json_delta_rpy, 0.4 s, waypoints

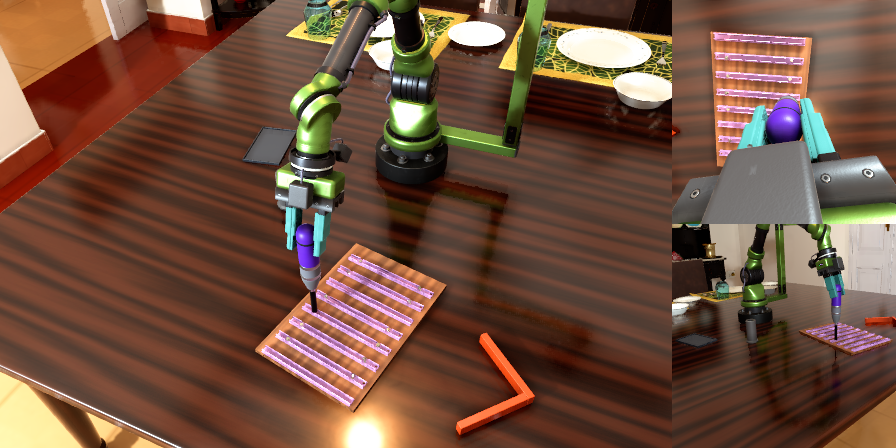R 506 -12 187, 33 1 -95, 5 -100 0, 35. Camera 1064 321 819, -66 -33 -68, -41 91 -4

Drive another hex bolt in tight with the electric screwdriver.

{"arm": {"position": {"x": -1.1, "y": 0.4, "z": -6.3}, "rotation": {"roll": -0.1, "pitch": 0.1, "yaw": 0.0}, "grip": 0.00}}
